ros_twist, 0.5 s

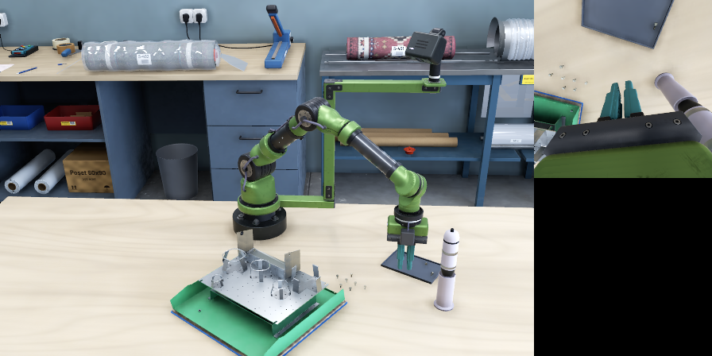R 311 414 88, 0 0 -100, 9 100 0, 11. Camera 1553 246 907, -90 -13 -42, -12 99 -4

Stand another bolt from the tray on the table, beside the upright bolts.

twist: {linear: {x: -0.080, y: 0.116, z: -0.041}, angular: {x: 0.00, y: 0.00, z: 1.30}}
gripper: {position: 0.006}
